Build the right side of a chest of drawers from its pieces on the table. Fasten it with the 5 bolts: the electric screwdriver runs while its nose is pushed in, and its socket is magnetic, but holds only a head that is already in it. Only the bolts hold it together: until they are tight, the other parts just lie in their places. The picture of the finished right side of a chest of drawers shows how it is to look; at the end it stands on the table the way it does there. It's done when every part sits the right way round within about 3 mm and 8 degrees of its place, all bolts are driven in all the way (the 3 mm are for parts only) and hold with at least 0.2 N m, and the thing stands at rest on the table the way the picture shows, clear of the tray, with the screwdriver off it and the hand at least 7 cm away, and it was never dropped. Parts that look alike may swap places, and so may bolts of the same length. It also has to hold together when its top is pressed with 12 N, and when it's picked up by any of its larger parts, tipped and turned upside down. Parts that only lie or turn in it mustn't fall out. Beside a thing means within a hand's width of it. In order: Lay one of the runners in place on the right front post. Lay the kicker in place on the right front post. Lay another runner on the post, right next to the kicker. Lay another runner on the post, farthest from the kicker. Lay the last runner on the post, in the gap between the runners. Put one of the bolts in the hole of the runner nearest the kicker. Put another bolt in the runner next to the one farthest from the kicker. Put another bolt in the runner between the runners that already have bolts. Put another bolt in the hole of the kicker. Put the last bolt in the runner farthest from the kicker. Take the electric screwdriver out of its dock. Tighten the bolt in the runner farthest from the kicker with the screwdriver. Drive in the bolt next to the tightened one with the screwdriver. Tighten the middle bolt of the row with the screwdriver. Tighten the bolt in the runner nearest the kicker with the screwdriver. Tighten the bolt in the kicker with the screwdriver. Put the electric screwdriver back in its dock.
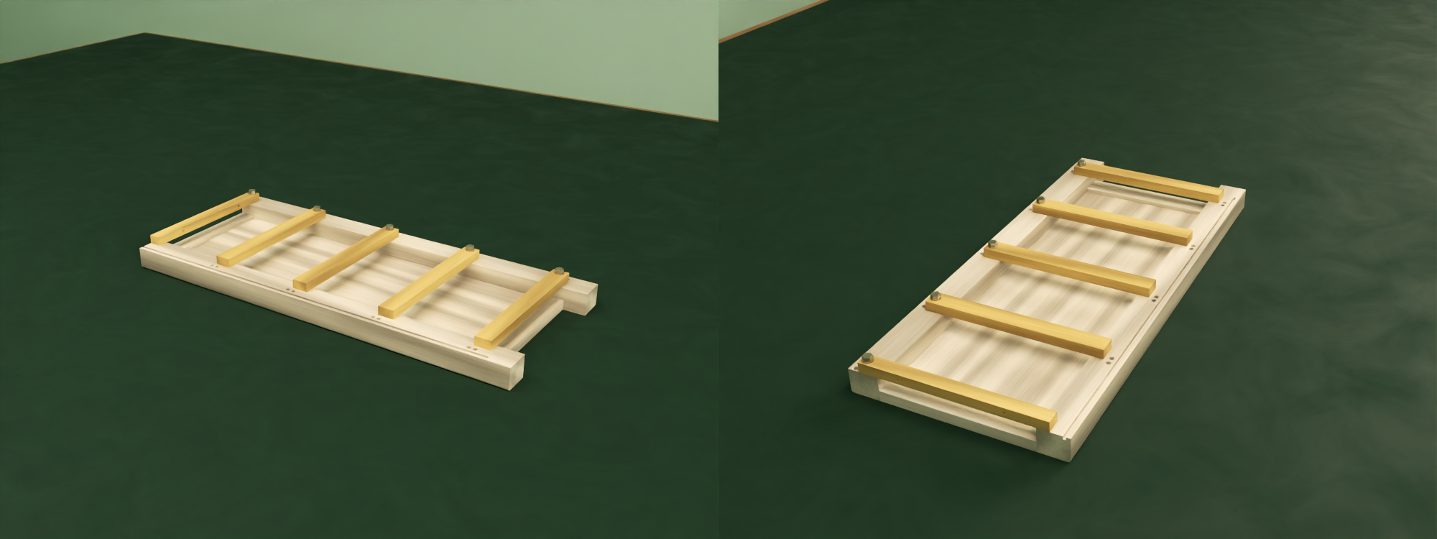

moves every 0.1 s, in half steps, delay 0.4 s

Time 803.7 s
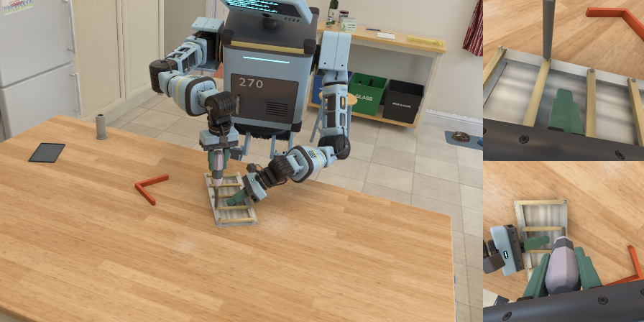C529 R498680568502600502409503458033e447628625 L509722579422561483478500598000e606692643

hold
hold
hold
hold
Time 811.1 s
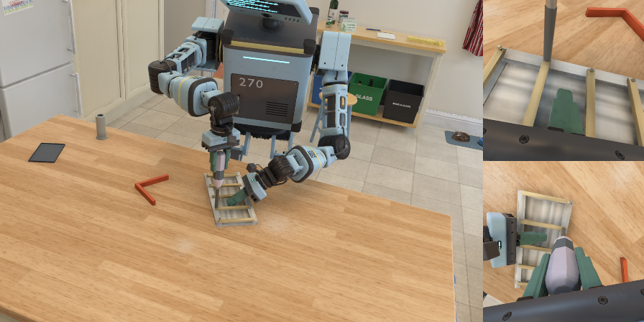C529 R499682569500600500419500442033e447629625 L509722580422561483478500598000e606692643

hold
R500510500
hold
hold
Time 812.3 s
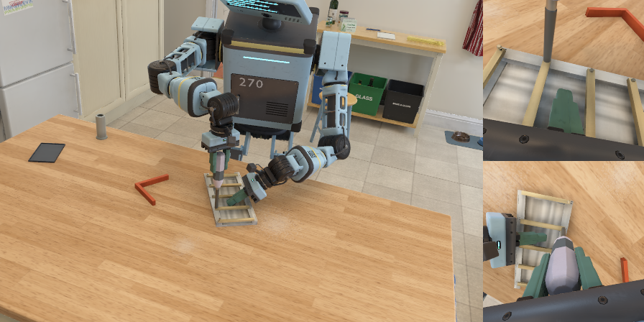C529 R499682569500600499419500442033e446629625 L509722580422561483478500598000e606692643

hold
hold
hold
hold
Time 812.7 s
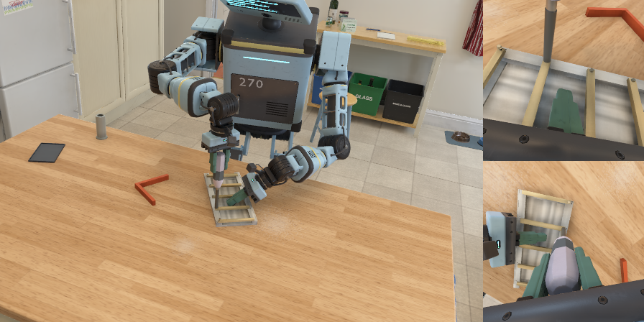C529 R499682569500600499419500441033e446629625 L509722580422561483478500598000e606692643

hold
hold
hold
hold
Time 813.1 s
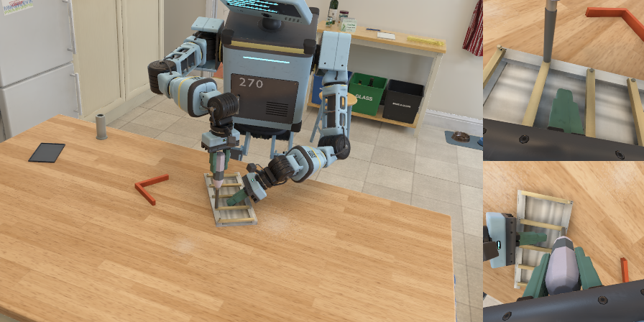C529 R499682569500600499419500442033e446629625 L509722580422561483478500598000e606692643

hold
hold
hold
hold
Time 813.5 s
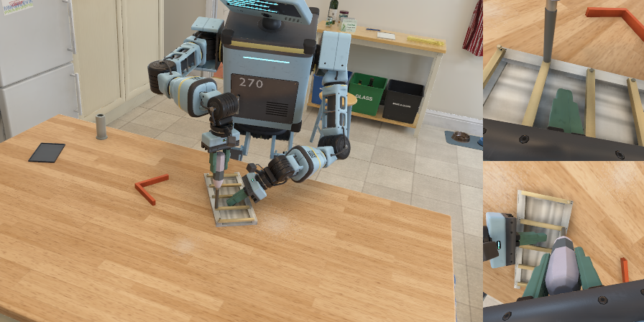C529 R499682569500600499419500442033e446629625 L509722580422561483478500598000e606692643

hold
hold
hold
hold
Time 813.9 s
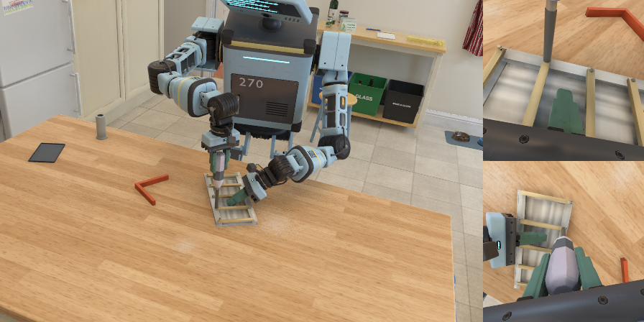C529 R499682569500600499419500442033e446629625 L509722580422561483478500598000e606692643

hold
hold
hold
hold
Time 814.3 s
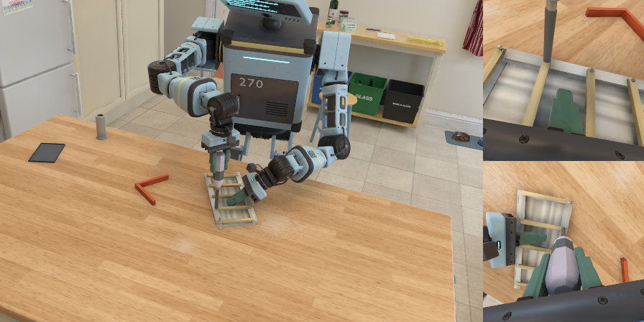C529 R499682569500600499419500442033e446629625 L509722580422561483478500598000e606692643

hold
hold
hold
hold
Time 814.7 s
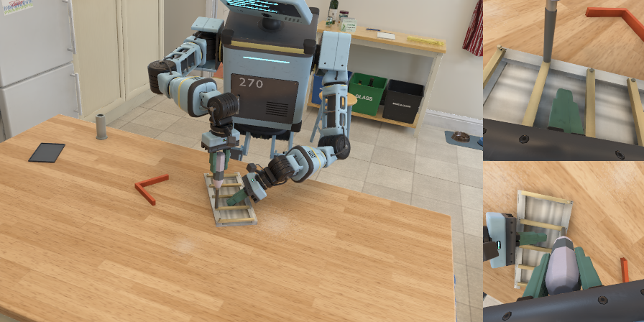C529 R499682569500600499419500442033e446629625 L509722580422561483478500598000e606692643

hold
hold
hold
hold
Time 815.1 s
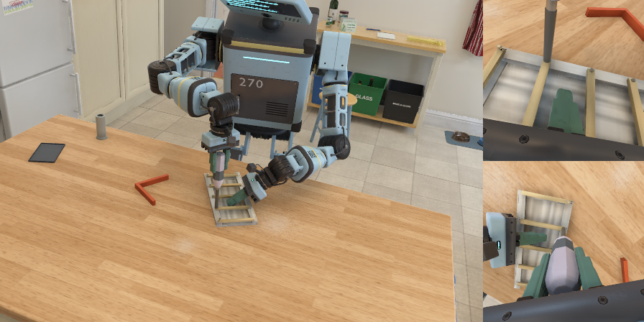C529 R499682569500600499419500442033e446629625 L509722580422561483478500598000e606692643

hold
hold
hold
hold
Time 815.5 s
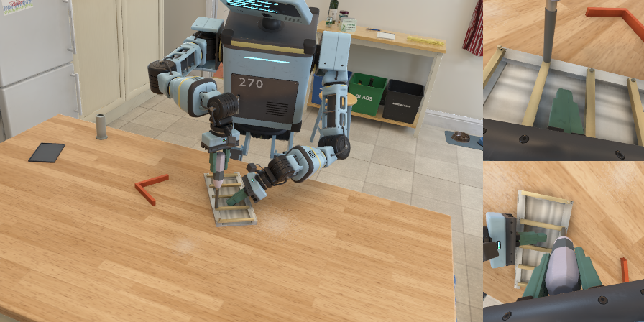C529 R499682569500600499419500442033e446629625 L509722580422561483478500598000e606692643

hold
hold
hold
hold
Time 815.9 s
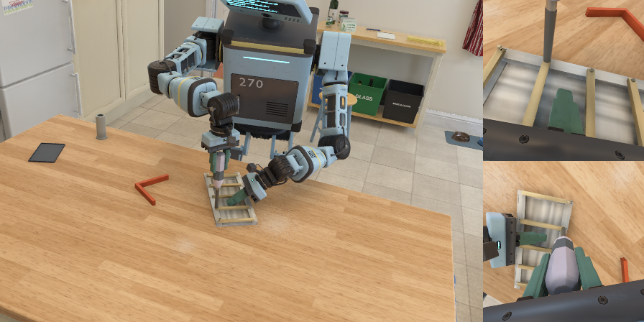C529 R499682569500600499419500442033e446629625 L509722580422561483478500598000e606692643

hold
hold
hold
R500506500
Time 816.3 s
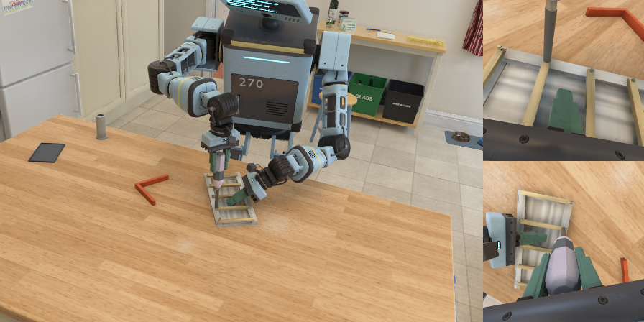C529 R499682569500600499419500442033e446629625 L509722580422561483478500598000e606692643

R500496500
R499484497
R499474491
R504466476
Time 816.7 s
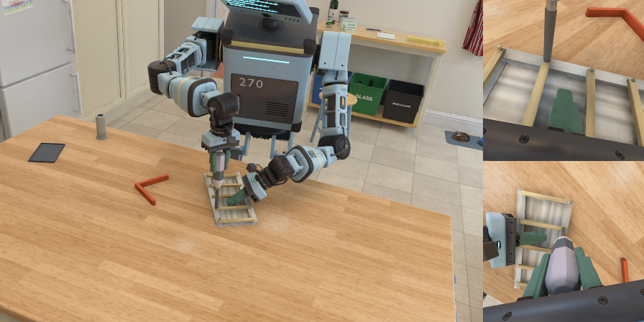C529 R499682569500600499419500442033e446629625 L509722580422561483478500598000e606692643

R512482451e551480483
R516494437
R513498445
R508500460
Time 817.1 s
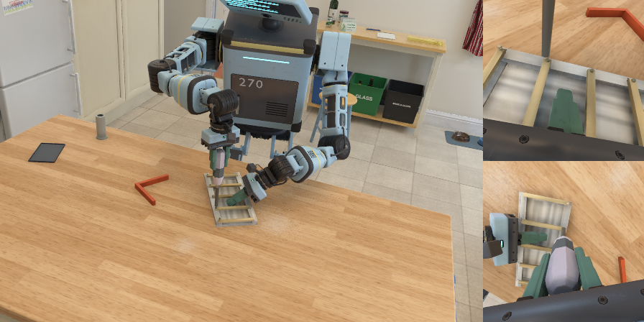C529 R499678568501600499419500442033e447628625 L509722579422561483478500598000e606692643

R505500472
R504500480
R504500486
R501500492
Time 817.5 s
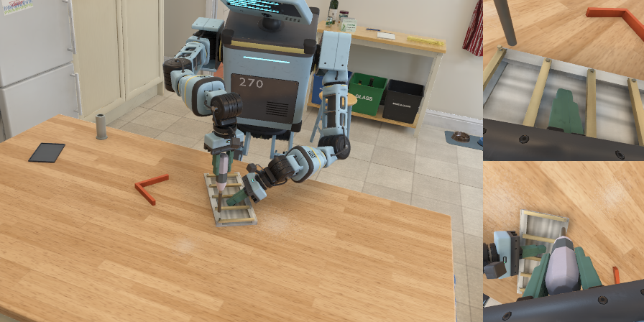C529 R502677556500600500419500442033e459625621 L509722579422561483478500598000e606692643

hold
hold
hold
hold
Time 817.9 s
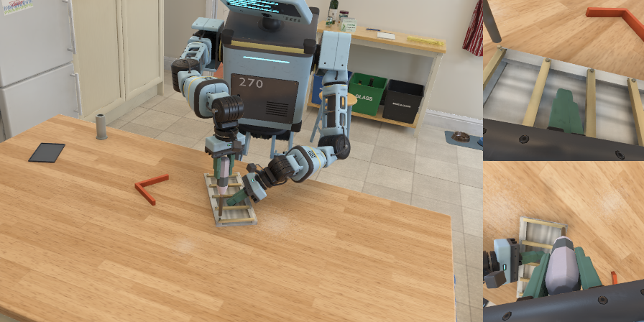C529 R503677552500600500419500442033e467624620 L509722579422561483478500598000e606692643

hold
hold
hold
hold
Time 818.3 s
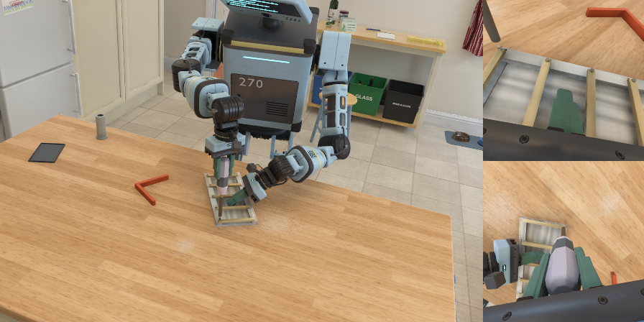C529 R503677552500600499419500442033e467624620 L509722579422561483478500598000e606692643

hold
hold
hold
hold
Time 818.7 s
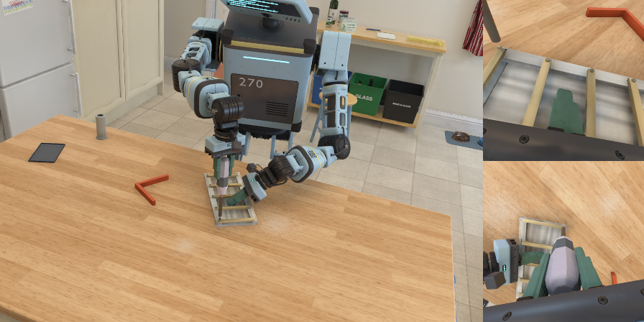C529 R503677552500600499419500442033e467624620 L509722579422561483478500598000e606692643

hold
hold
hold
hold
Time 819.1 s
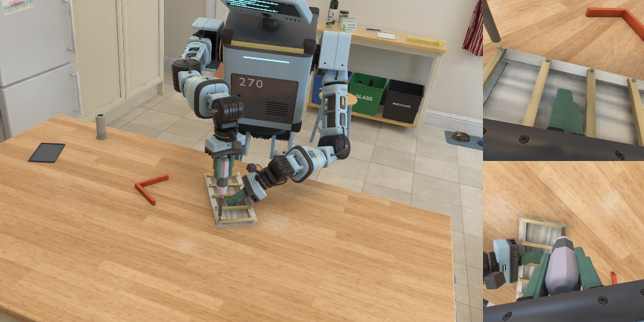C529 R503677552500600499419500442033e467624620 L509722579422561483478500598000e606692643

hold
hold
hold
hold
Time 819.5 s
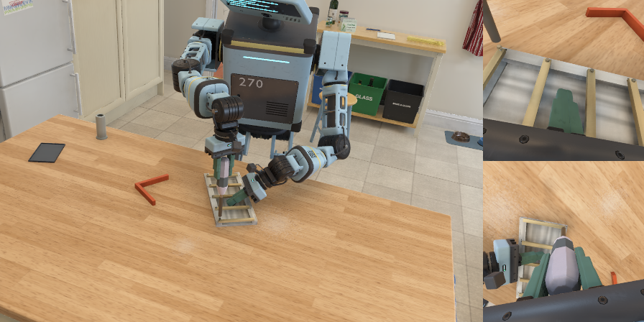C529 R503677552500600499419500442033e467624620 L509722579422561483478500598000e606692643

hold
hold
hold
hold
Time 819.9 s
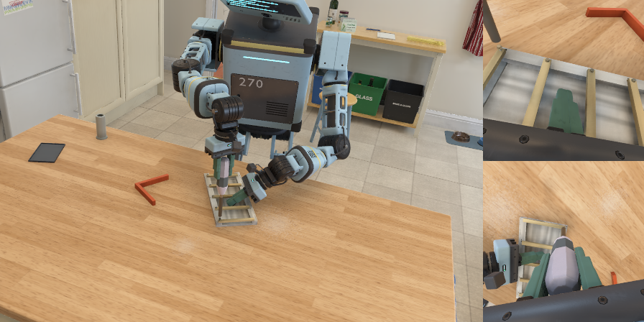C529 R503677552500600499419500442033e467624620 L509722579422561483478500598000e606692643

hold
hold
hold
hold
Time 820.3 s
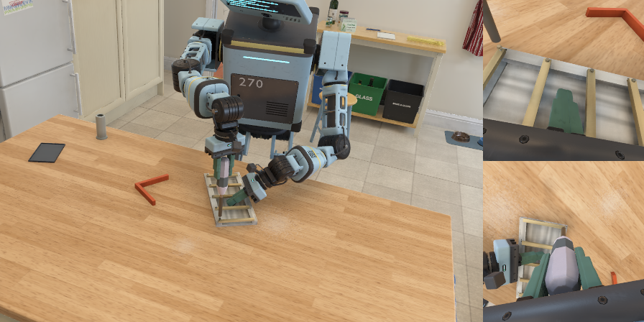C529 R503677552500600499419500442033e467624620 L509722579422561483478500598000e606692643

hold
hold
hold
hold
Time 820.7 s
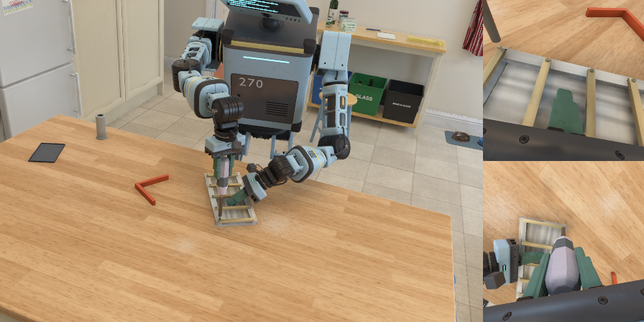C529 R503677552500600499419500442033e467624620 L509722579422561483478500598000e606692643

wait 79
R500500500500504500500
R501500498500512500500
R501502498500518500500
R500502500500522500500
R500502500500526500500
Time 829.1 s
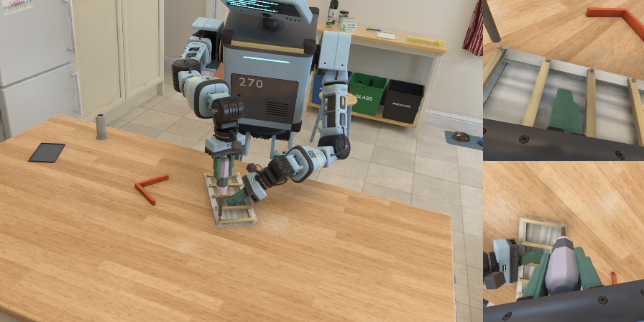C529 R503677552500600499419500442033e467624620 L509722579422561483478500598000e606692643

R500502500500526500500
R500504500500526500500
R500504500500524500500
R500502500500520500500
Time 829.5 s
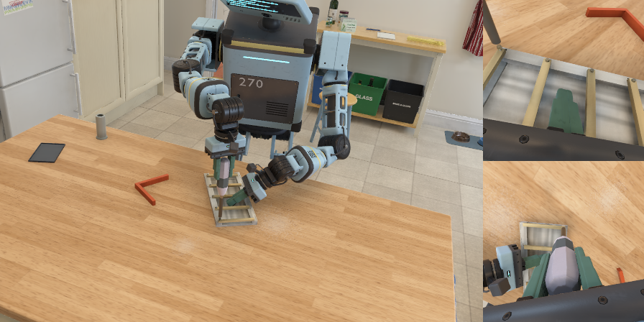C529 R503678552500600499412500452033e467625620 L509722579422561483478500598000e606692643

R500500500500514500500
hold
hold
hold
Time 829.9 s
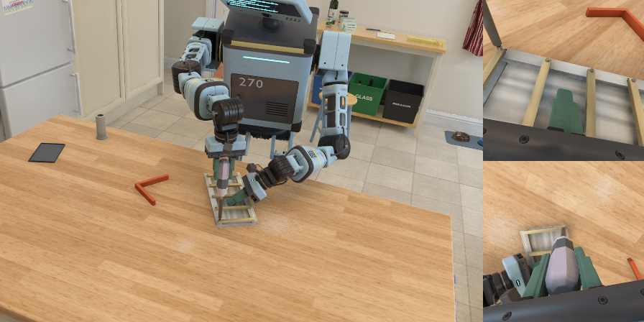C529 R503679552500600499404500472033e467626620 L509722579422561483478500598000e606692643

hold
hold
hold
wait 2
R500500500
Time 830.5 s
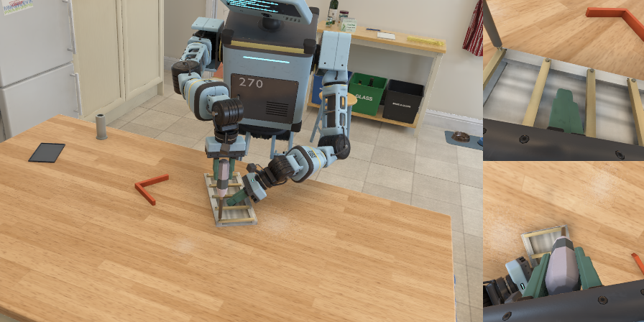C529 R503679552500600499403500477033e467626620 L509722579422561483478500598000e606692643

hold
R502502501
R502502501
R500502500502506501500
R500500500500518500500e500494500
R498498499500518500500
R498498499501496498500
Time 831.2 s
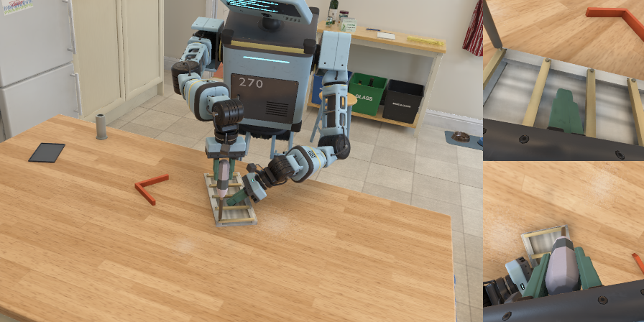C529 R503680552500600499403500477033e467626620 L509722579422561483478500598000e606692643

R500500500501476498500
R500498500500470500500
R500500500500474500500
R501500498500486500500
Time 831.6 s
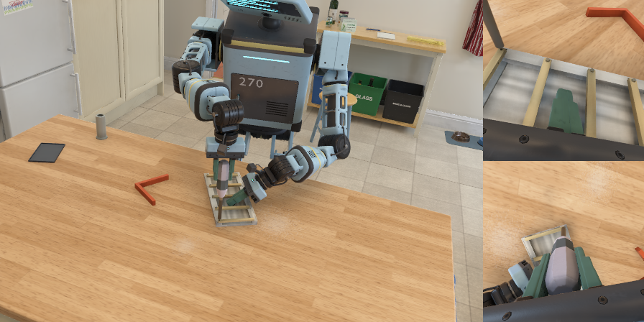C529 R503680552500600500401500485033e467626620 L509722579422561483478500598000e606691643

hold
hold
hold
hold
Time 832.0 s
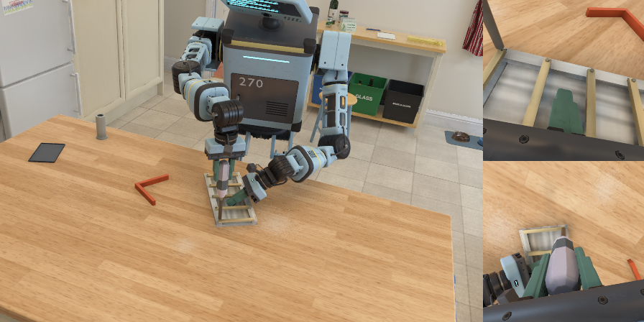C529 R503680552500600500406500466033e467626620 L509722579422561483478500598000e606691643

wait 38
R498498499
hold
R499498497
hold
hold
R500498500
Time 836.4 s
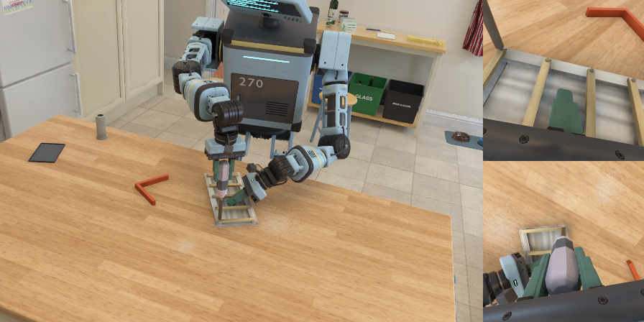C529 R503680552500600500406500466033e467626620 L509722579422561483479500598000e606691643

hold
hold
hold
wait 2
R500500500
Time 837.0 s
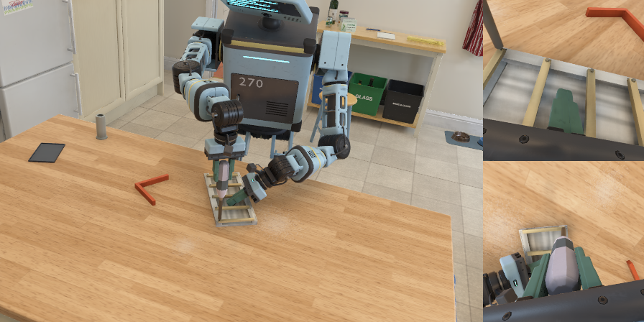C529 R503680552500600500406500466033e467626620 L509722579422561483479500598000e606691643

R500502500
R498504499
R498508499
R501510498
R501510498
R501510498
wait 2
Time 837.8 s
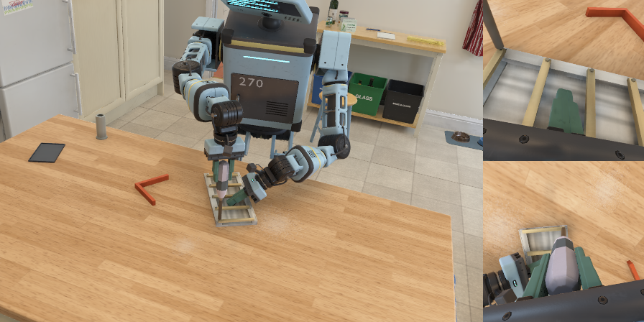C529 R503681552500600500406500466033e467626620 L509722580422561483478500598000e606691643

hold
R500508500
hold
R498510499
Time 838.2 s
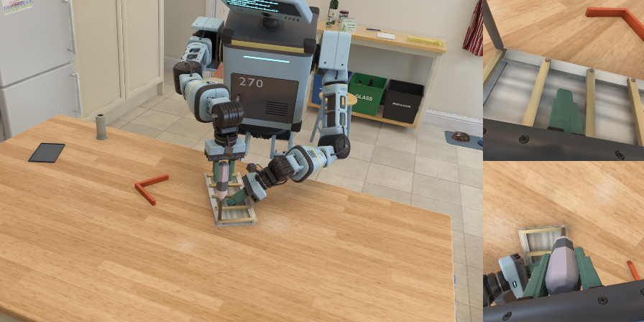C529 R503681552500600500406500465033e468626620 L509722580422561483478500598000e606691643

hold
hold
hold
hold
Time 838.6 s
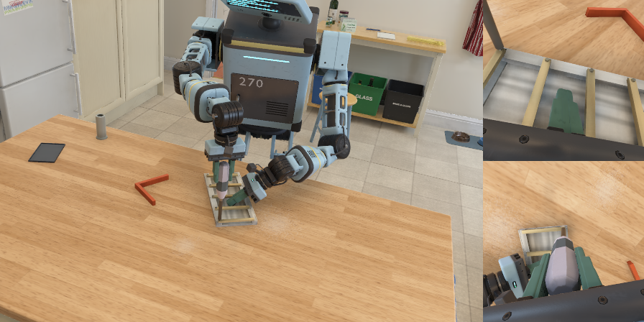C529 R503681552500600499406500466033e467627620 L509722580422561483478500598000e606691643

hold
hold
R500510500
hold
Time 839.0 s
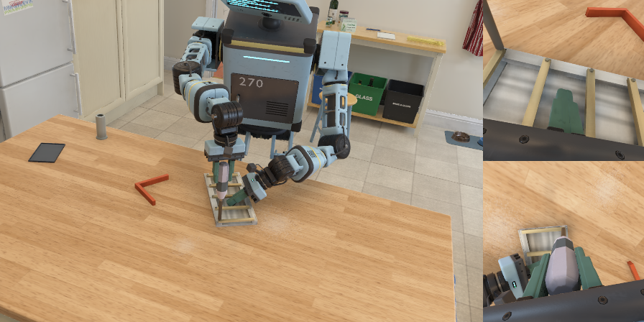C529 R503682552500600500406500465033e467627620 L509722580422561483478500598000e606691643

hold
hold
R499510497
hold
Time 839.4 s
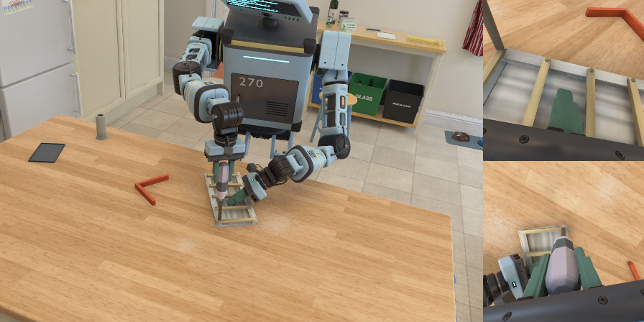C529 R503682552500600499406500466033e467627620 L509722580422561483479500598000e606691643

hold
hold
hold
R500510500
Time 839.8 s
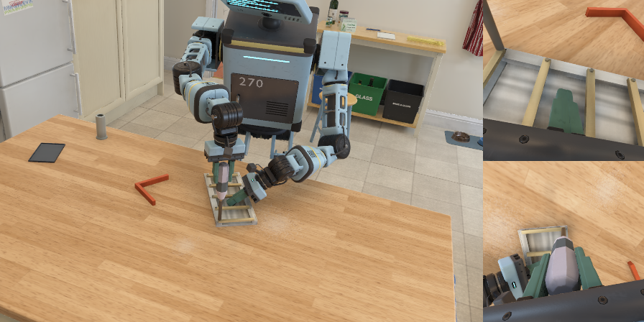C529 R503682552500600500406500465033e467627620 L509722580422561483479500598000e606691643

hold
hold
hold
hold
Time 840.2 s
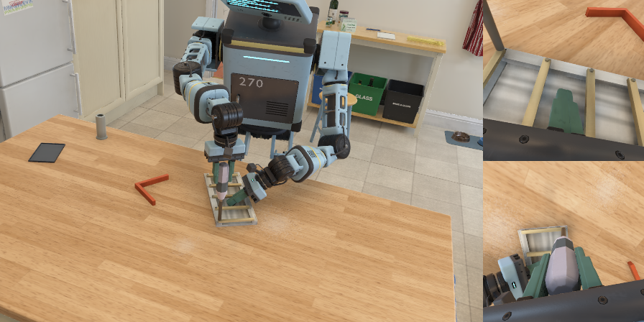C529 R503682552500600500406500465033e468627620 L509722580422561483479500598000e606691643

hold
hold
hold
hold
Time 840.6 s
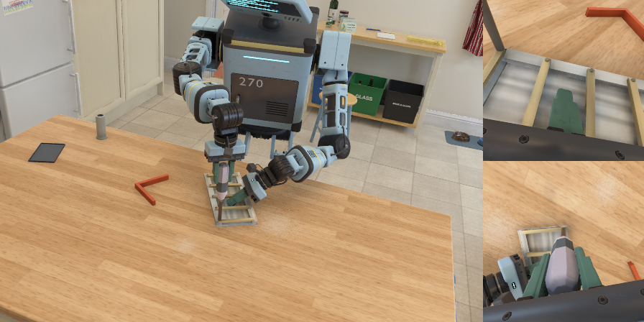C529 R503682552500600499406500466033e467627620 L509722580422561483479500598000e606691643

hold
hold
hold
hold
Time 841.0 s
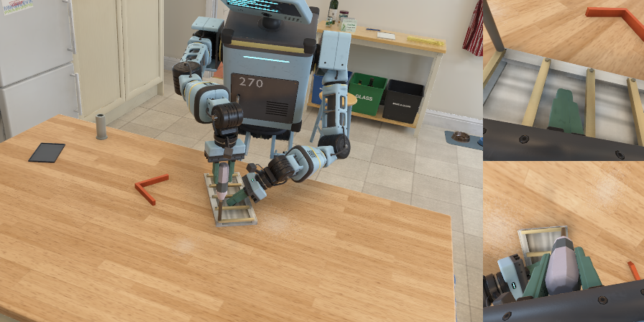C529 R503682552500600499406500466033e467627620 L509722580422561483479500598000e606691643

hold
hold
hold
hold
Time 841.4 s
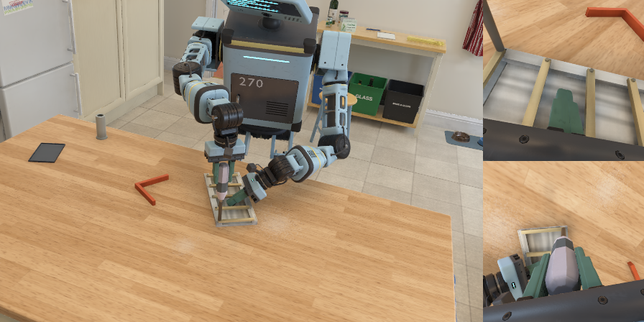C529 R503682552500600499406500465033e467627620 L509722580422561483479500598000e606691643

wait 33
R498500499
R498484499
R493470506
R487454516
R468460534e430480511
R448476556
R431486571 L503498503
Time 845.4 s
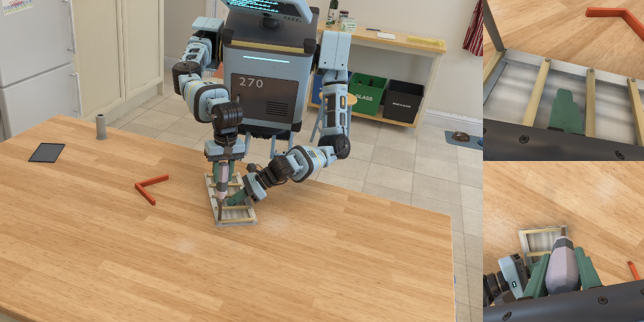C529 R503681552500600500406500466033e467627620 L509722579422561483479500598000e606691643

R426486577 L507482503
R425488579e396498551 L520458504
R427488580 L538440508500500500540
R429488581 L549428512e551486493
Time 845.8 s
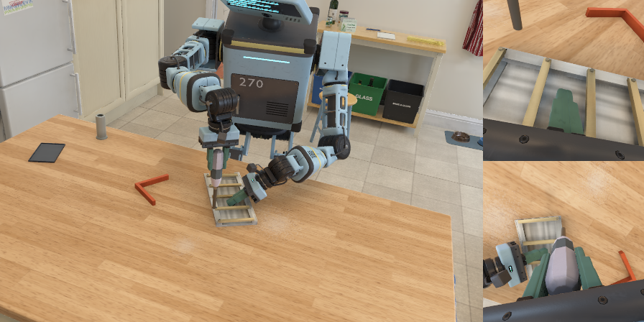C529 R496674559500600499406499466033e452624623 L509722579422561483479500598000e606692643

R427488580 L551418513
R425486579 L545412511
R425488579 L538416508
R424486581 L530428506
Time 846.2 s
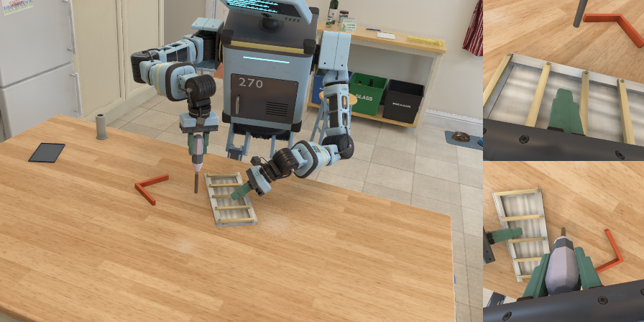C529 R480671576500600499406500466033e428624634 L514714581423561483478500598000e611691643

R425484579e439488587 L520450504
R426486577 L510472502
R426488577 L504488502
R425488579
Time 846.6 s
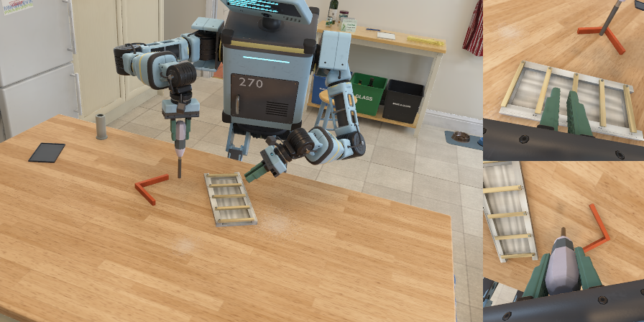C529 R463669594500600499406500466033e411624650 L524695583423561483478500598019e620687640

R425486579
R424486581
R427484580 L500502500
R428484578
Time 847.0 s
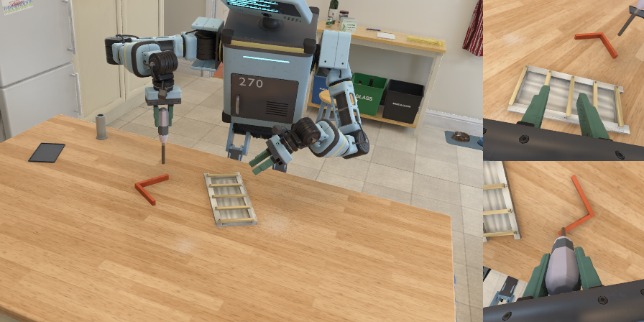C529 R447666611500600499406500466033e399622670 L527688584423562483479500598040e622685638

R430486577
R430486577
R430486579e514498604
R430486577 Le504498495
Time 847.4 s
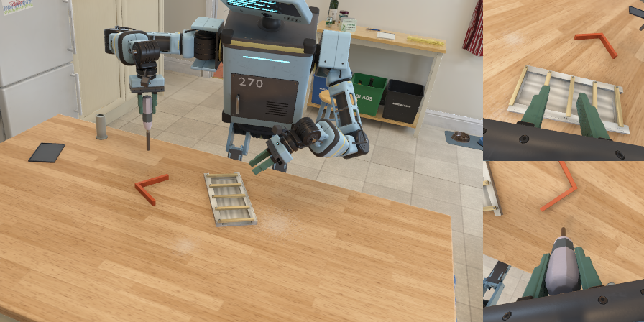C529 R430663628500600499406500466033e392620695 L526688583423561483479500598040e622685638

R428486576e524502591
R427482575
R428490578
R428484578
